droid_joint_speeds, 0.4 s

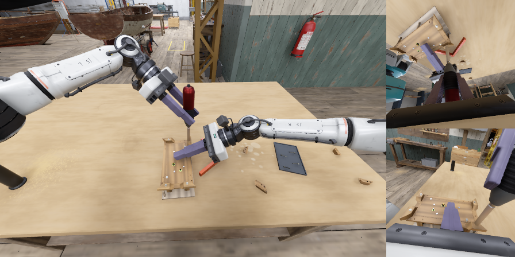R joints 84 39 -107 97 -28 31 -83, 445 41 847, -4 89 -46, 100 5 1, 0. L joints 92 24 -83 66 -49 79 111, 511 -12 970, -25 -68 -69, 94 -34 -1, 36. Torso joints 277. Base. Camera 151 -3 1252, 73 -2 -68, -3 -100 0

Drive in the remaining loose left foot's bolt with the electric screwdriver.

[0.00, 0.00, 0.00, 0.00, 0.00, 0.00, 0.00, 1.00, 0.00, -0.01, 0.00, 0.00, 0.00, 0.00, 0.00, 0.99, 0.000, 0.000, 0.000, 0.000]
